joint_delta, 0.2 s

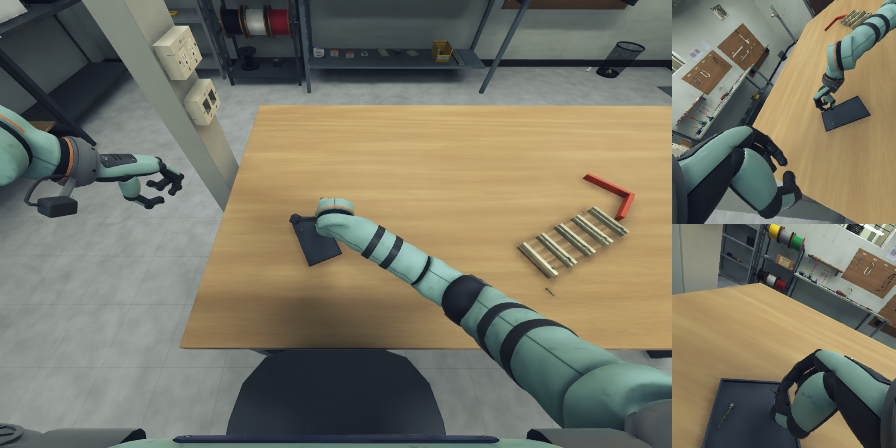R joints 45 10 -47 87 30 -87 104, 525 56 29, 6 33 -94, 99 -17 0, 0, tips 15 33 90, 16 43 92, 5 38 53. L joints 17 97 -2 126 112 -63 23, 420 309 250, 0 0 -100, -82 57 0, 3, tips 15 -28 90, 16 -51 91, 5 -37 62. Torso joints 228. Base. Head 0 48. Camera 144 2 580, 56 0 -83, 0 -100 0

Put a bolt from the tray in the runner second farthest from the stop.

R508513495516521484512500t500504498i501496498m500500500 L497501503500501501499499t500500500i500500500m500500499
